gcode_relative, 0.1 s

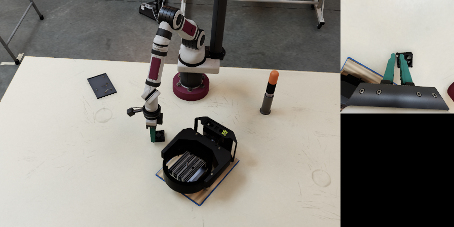R 333 -136 31, 0 0 -100, -100 0 0, 12. Camera 1338 30 1267, -68 -6 -73, -9 100 0

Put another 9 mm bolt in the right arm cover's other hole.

G4 P0
